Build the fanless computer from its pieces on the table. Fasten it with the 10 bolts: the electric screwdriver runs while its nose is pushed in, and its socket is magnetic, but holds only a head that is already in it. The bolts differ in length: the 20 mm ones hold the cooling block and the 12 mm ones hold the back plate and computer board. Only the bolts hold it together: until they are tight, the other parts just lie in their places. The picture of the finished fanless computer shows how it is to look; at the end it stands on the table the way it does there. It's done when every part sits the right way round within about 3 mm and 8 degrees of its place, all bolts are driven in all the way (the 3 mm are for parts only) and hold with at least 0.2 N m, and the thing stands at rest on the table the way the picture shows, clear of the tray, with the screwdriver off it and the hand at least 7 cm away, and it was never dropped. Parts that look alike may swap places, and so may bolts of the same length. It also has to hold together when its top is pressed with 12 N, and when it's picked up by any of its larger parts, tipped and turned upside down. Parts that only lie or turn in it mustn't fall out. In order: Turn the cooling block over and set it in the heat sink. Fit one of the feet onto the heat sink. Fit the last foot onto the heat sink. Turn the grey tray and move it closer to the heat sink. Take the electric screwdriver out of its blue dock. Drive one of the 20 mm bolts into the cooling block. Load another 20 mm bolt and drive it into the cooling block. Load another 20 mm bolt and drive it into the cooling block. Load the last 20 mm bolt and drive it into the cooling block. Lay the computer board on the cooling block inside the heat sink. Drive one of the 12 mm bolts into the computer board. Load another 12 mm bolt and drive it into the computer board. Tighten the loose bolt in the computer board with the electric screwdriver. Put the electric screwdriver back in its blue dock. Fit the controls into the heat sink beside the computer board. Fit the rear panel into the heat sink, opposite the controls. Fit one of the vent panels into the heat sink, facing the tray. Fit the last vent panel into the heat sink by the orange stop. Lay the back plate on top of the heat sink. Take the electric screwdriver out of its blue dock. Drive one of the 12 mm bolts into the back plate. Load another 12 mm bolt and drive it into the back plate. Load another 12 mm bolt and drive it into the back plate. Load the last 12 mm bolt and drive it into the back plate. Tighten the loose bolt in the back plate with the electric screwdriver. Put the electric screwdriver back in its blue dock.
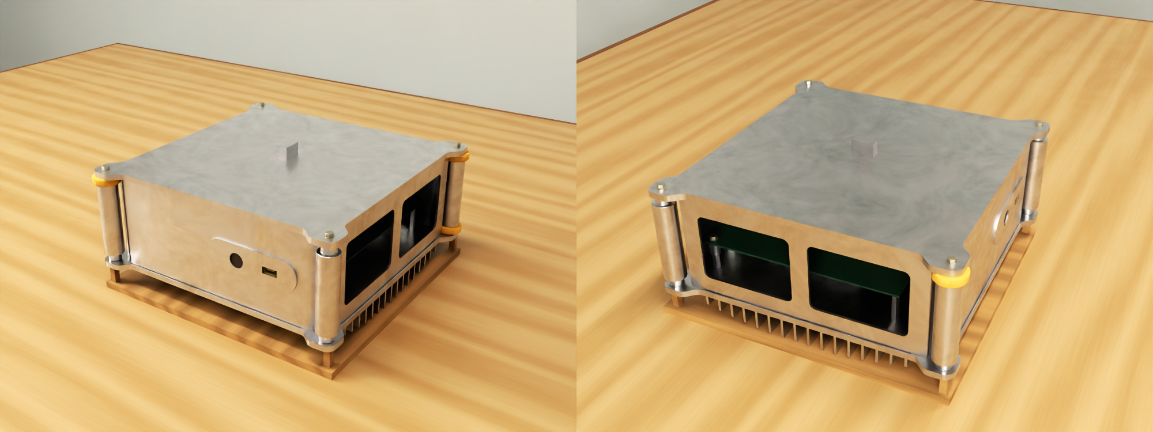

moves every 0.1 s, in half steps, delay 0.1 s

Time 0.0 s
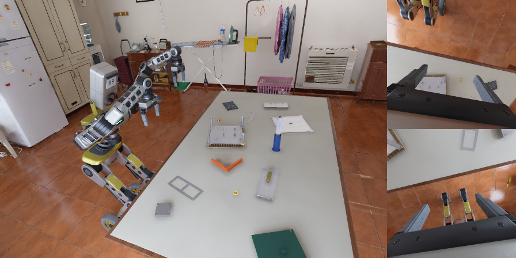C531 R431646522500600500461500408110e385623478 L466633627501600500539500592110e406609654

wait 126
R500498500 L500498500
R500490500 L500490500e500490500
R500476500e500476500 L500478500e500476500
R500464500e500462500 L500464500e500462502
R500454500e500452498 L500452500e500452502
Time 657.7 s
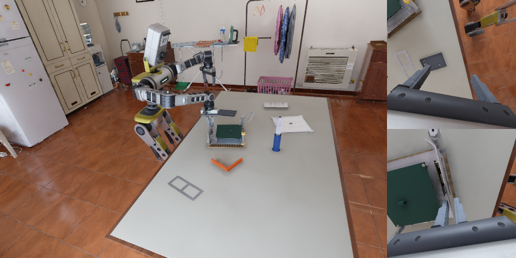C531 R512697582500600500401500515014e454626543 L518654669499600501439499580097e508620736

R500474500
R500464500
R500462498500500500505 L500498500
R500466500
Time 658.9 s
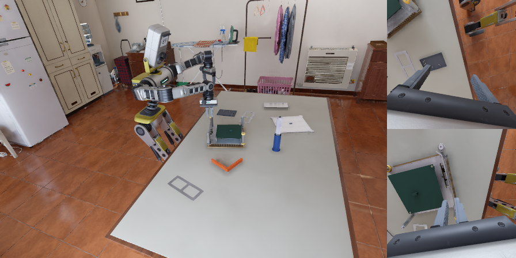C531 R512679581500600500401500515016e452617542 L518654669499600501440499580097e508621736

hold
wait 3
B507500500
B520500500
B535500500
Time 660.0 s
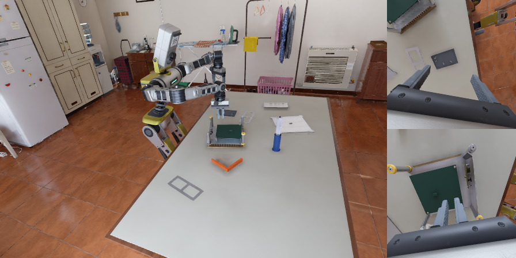C531 R533679573500600500401500515016e470617535 L539654660499600501439499580097e525621728

B536500500
B521500500
hold
hold
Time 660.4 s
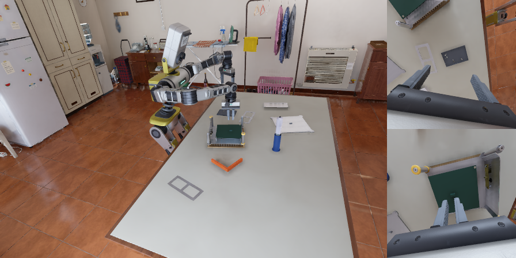C531 R546680567500600500401500515016e485617528 L552654654499600501439499580097e541621722

hold
hold
hold
hold
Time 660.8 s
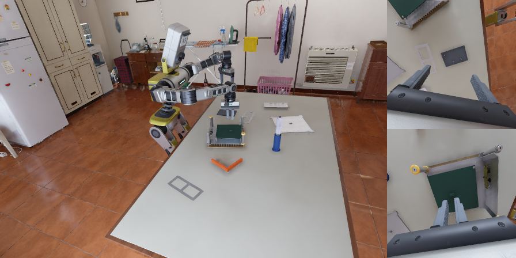C531 R545679568500600500401500515016e485617529 L551654655499600501440499580097e540621722

hold
hold
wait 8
L512506503500492498500
L531514509497480492500
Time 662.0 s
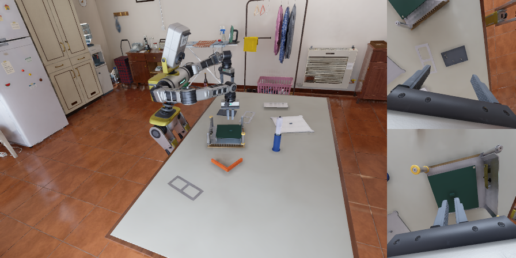C531 R545679568500600500401500515016e485617529 L551654655500600501439499579097e540621722

L552526515495464488500
L572536519495448484500
L584542522490440483500
L591540526488438479500
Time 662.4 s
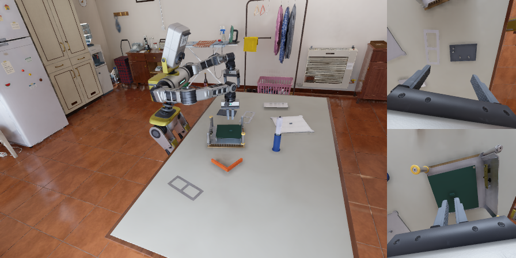C531 R545679568500600500401500515016e485617529 L564660658509600498418508557097e539623725

L591542528486438479500
L589544526482438482500
L589546524478438482500
L591546524478438480500
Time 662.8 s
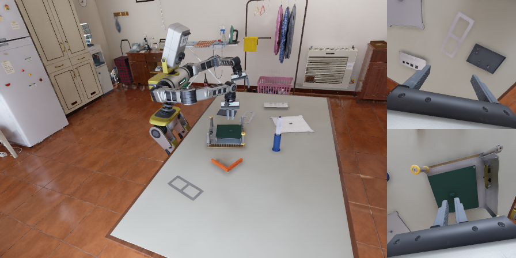C531 R545679568500600500401500515016e485617529 L583669664524597495404525513097e536628729

L591546526476440482500
L593544524472440482500
L595542523470440483500e502514496
L592540522468442483500
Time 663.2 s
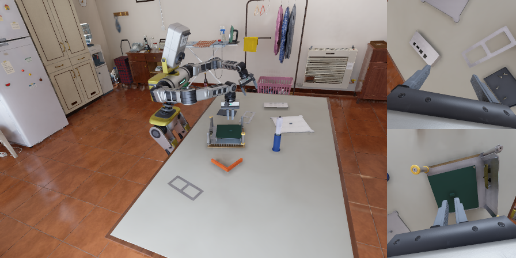C531 R545679568500600500401500515016e485617529 L603679669539592492413534464097e536632730

L593540524464444483500
L595542525462446483500
L595540523460446486500
L590540522459448486500
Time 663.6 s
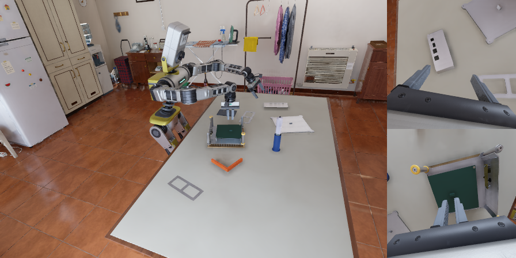C531 R545679568500600500401500515016e485616529 L623688675553584489440528425097e537637727

L584540520460452486500
L578536519461456488500
L564528514467466489500
L543518512477478492500
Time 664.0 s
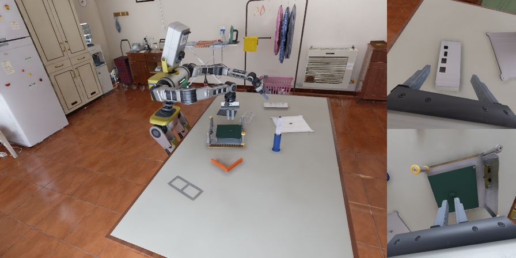C531 R545679568500600500401500515016e485616529 L640696680564575487472507404097e541643720

L525508506487488495500
hold
hold
L500500500
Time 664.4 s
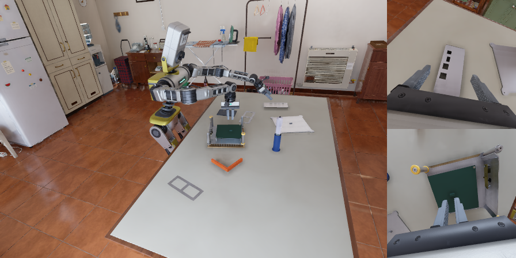C531 R545679568500600500401500515016e485616529 L645698681568572486480500402097e542646716

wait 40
L504510498
L511526493
L517544490500502500500
L517556492
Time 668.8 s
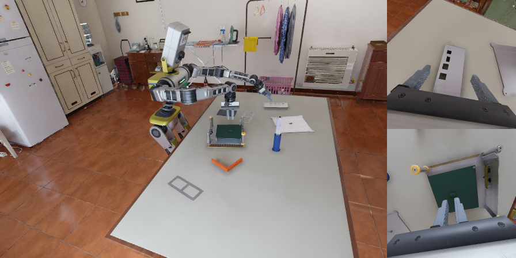C531 R545679568500600500401500515016e485616529 L646701680568572486480500402097e543647713

L512560495
L506556495
L502542498
L500524500
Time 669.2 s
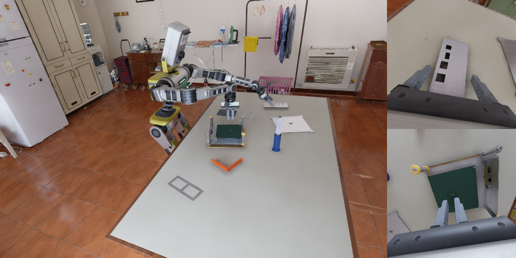C531 R545679568500600500401500515016e485616529 L649713679567572485479500402097e545653704

L500512500
L500508502
hold
L498502500
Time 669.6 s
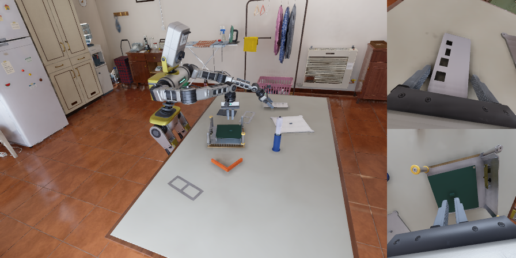C531 R545679568500600500401500515016e485616529 L649717679568572485479500402097e545655702

L498500500500500500473
hold
hold
hold
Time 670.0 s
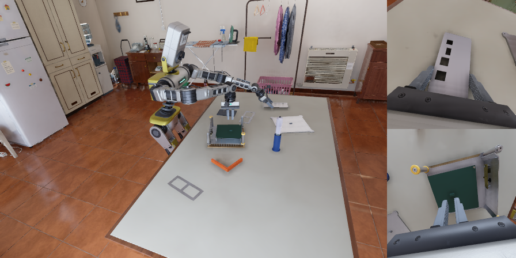C531 R545679568500600500401500515016e485616529 L649717679568572485479500402082e544655702

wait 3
L502490500
L500478500
L500466500
L500464500
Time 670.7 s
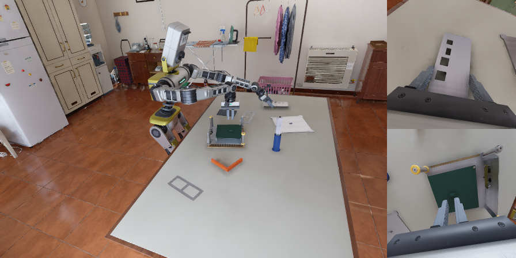C531 R545679568500600500401500515016e485616529 L649714679568572485479500402082e544654703

L500470502
L500480502
L500490502
hold
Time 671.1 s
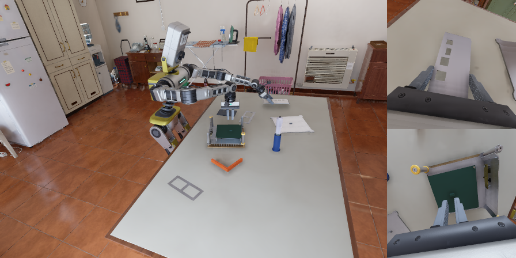C531 R545679568500600500401500515016e485616529 L649708679567572485479500402082e544651707

hold
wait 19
R498494504500500500504 L498490496498502500500
R495482514500498500500 L487464489496504504500
R493464531500494500500 L470448477491508509500
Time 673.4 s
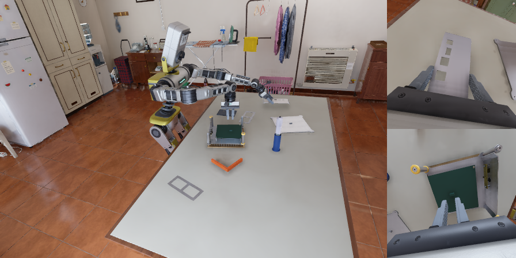C531 R545679568500600500401500514020e485616529 L648707678567573484478499403082e544651707

R488444547500490500500 L442454457479516516500
R485432558500490500500 L418468441472522523500
R484426562500488500500 L408474438472524527500
R482426562500488500505 L408474436472524527500
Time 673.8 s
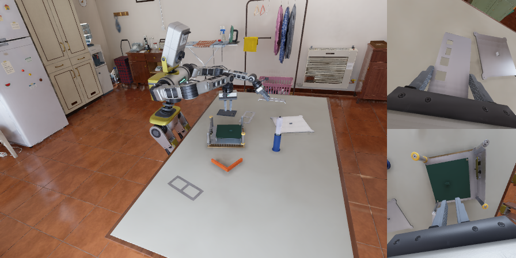C531 R542666579500600500400500508020e487611532 L635698669554576465467481407082e541647718

R484426562500488500500 L408472436471524529500
R486428562500488500504 L406470436471524529500
R487432559500490502500 L406468436471524529500
R489442549500492502500 L406468434473526529500
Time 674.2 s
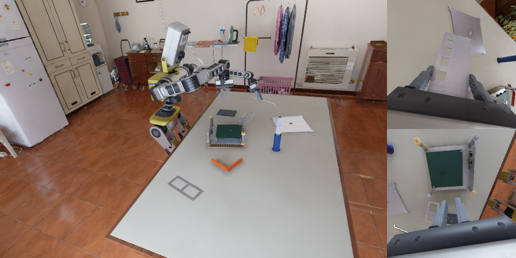C531 R539650592500600500400500499023e489603539 L615691655531575442459456420082e537646724

R491460535500494500500 L408466434473526529500
R496476520502496500500 L406464434473524529500
R499490508 L404464437473524531500
R500498502500498500500 L404466441475526530500
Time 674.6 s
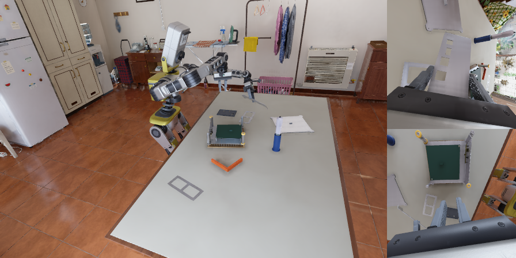C531 R537643599500600500400500495024e491598544 L595684641504566425458433439082e535648726

R500500500 L406466440475526530500
L406466442475526530500e503512488
L406464442477526530500
L406462442477526530500
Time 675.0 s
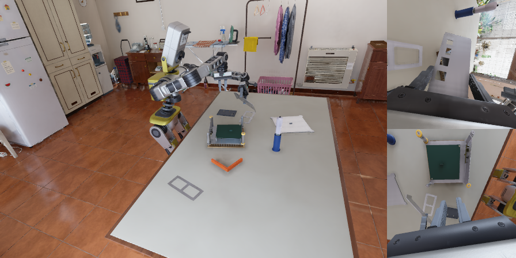C531 R537642599500600500400500494024e491598545 L574676629475548416465415461082e535650725

L408462444477526530500
L413460448477526528500
L411458450479526528500
L413458450479526528500
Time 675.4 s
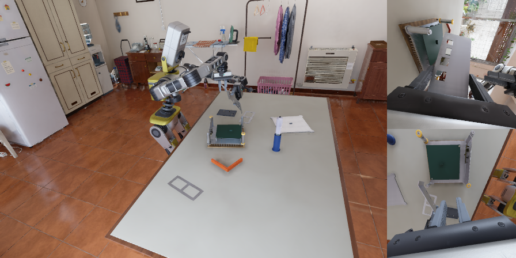C531 R537642599500600500400500494024e491598544 L555668617451526417480404482082e537656719

L417464451481526528500
L430470458482522524500
L449480473488516517500
R500506500 L470488485493510509500
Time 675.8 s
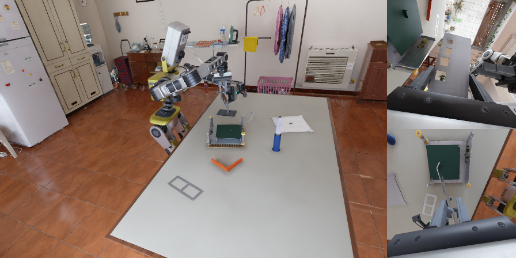C531 R537642599500600500400500494024e491598544 L538660607434504425497400497082e537662711

R500520502 L489496493
R500536500 L498498498
R502544500
R502544498e502514496
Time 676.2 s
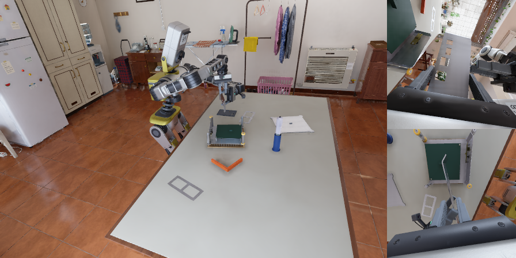C531 R537648599500600500400500494024e492599544 L536659606432501427499400499082e538664708

R502538500
R500526500 L500500500498500502500
R500512500
R500504498500500500476
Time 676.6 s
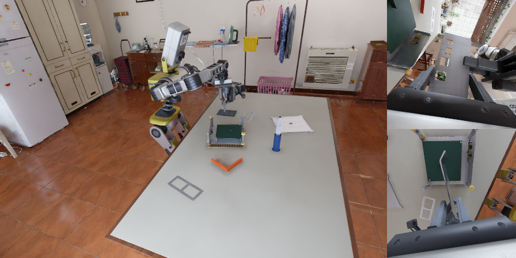C531 R538655599500600500400500494024e492602543 L536660606432500427500400500082e538665708

hold
R500500500
hold
hold
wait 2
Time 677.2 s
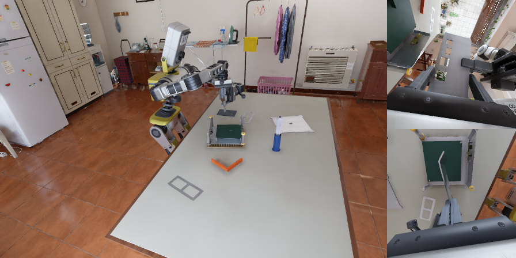C531 R538655599500600500400500494001e492603543 L536659606432500427500400500082e537665708

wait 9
L500500498502500498515
hold
hold
hold
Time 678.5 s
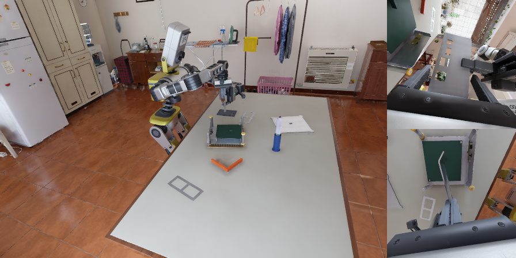C531 R538655599500600500400500494001e492603543 L536660606432501427499400499097e538665708

L502500502
L505500506
L509500509
L515500515
R506502495500502500500 L522500522
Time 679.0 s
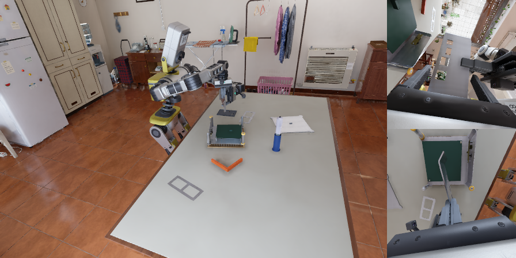C531 R538655599500600500400500494001e492603543 L537660607432501427499400499097e538664709

R515508485500504500500 L527500530
R527516469500506500500 L531500535
R542524456500508500500 L534500539500502498500
R551528445500512500500 L536500545499502484500
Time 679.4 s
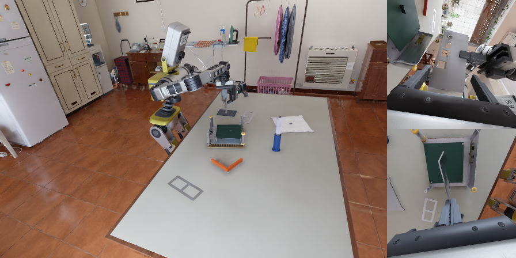C531 R541657595500600500400500496001e492604542 L542660613432501427499400499097e537663711

R556530437500514498500 L535500557498504462500
R558532434500512498500 L525498558499506442500
R560532434500512500500 L512496547499510430500e505450532
R556532437498512500500 L502496538501518426500
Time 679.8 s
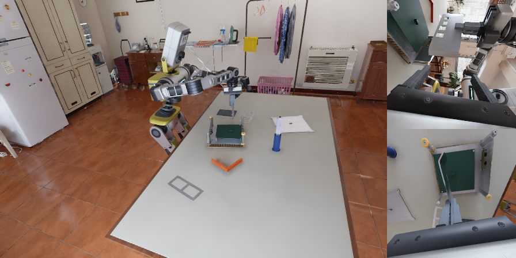C531 R553663583500600500400500505001e494610541 L549659624433518428474404501097e538657716

R551530443498510498500 L497496536501522426500
R542524454500508498500 L497496536503528427500
R529516467500506500500 L500496538505532429500
R518508480500504500500 L502496538508536433500
